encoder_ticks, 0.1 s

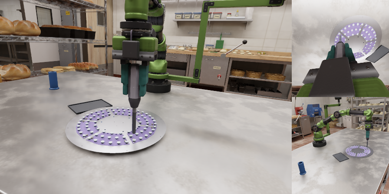R joints -14 57 -2 38 -31 105 -31, 566 138 151, -1 0 -100, 19 -98 -1, 30. Camera 933 319 263, -88 -36 -30, -39 92 5
1885,2692,2025,2475,1694,3237,1701,30

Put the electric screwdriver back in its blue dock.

1886,2688,2022,2465,1687,3258,1688,1
